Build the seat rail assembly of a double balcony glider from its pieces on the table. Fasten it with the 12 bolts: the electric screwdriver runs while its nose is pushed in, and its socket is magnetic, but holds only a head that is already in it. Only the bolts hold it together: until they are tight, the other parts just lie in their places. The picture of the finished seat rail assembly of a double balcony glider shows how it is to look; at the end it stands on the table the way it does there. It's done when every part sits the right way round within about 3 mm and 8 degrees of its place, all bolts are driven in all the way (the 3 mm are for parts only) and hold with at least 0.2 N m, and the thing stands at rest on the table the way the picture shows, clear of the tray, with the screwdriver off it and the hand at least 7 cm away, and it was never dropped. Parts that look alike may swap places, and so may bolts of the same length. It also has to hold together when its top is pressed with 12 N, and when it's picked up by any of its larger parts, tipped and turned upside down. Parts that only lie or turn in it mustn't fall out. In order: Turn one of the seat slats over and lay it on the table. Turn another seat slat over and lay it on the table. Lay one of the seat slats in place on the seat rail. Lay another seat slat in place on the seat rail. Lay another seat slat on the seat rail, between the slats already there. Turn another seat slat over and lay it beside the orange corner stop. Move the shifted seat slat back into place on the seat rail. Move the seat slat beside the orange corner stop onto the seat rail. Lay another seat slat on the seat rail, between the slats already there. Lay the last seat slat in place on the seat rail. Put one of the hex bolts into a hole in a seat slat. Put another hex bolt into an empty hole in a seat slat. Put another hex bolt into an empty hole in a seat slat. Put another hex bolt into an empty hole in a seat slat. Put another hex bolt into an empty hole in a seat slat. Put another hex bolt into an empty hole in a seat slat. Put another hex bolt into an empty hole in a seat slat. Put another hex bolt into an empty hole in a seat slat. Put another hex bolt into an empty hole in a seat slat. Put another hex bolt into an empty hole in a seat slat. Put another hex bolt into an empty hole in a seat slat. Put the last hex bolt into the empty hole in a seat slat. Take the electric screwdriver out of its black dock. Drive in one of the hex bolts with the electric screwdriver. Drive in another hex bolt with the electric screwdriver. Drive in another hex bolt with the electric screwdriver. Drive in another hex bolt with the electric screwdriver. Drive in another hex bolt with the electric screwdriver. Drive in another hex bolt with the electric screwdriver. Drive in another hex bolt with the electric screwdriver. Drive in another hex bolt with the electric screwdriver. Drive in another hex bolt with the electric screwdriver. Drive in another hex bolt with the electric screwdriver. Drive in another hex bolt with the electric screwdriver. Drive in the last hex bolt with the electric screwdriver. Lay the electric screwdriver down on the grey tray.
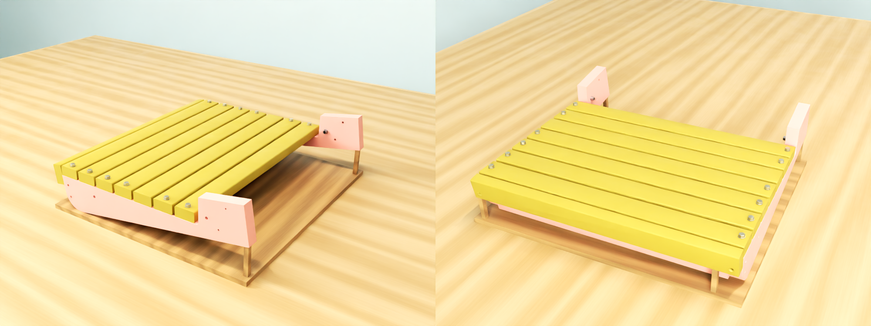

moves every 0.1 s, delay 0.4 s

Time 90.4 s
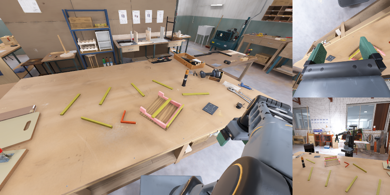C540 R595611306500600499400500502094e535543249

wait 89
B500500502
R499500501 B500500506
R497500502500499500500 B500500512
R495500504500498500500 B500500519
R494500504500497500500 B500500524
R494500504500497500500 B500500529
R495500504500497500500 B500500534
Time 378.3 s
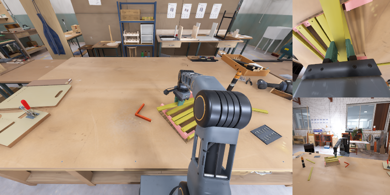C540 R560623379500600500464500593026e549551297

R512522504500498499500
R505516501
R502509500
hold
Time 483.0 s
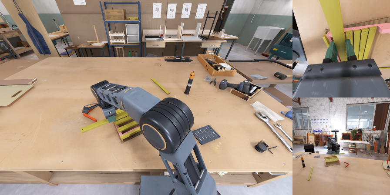C540 R455620345499600500452499588026e515553288

R521493513
R525495514
R529498516
R530504516
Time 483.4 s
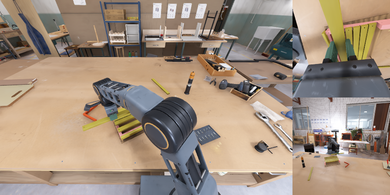C540 R459618348499600500452499588026e517552288

R530509517
R529512517
R528514516
R526517515
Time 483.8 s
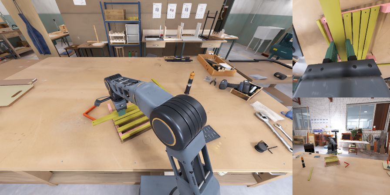C540 R470617354499600500452499588026e521551288

R523520513
R520523512
R516524510
R511522507
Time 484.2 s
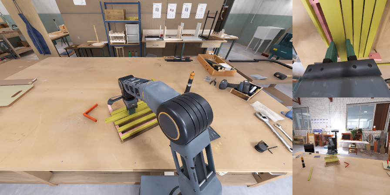C540 R484624361499600500452499588026e526551291

R506518503
R503513502
R501508501
R500505500500499500500
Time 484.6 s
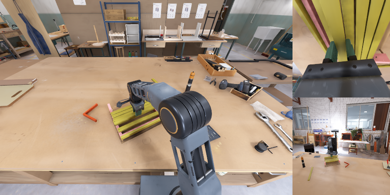C540 R490633365499600500452500588026e527552295

hold
hold
hold
hold
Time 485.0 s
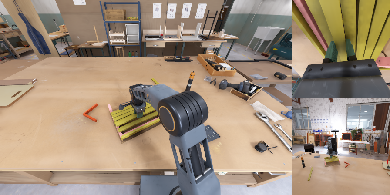C540 R491638366499600500451499587026e526554297

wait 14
R501500500
R501502500
R500503499
R500504499
R501504499
R501505500500501500500
R500504500
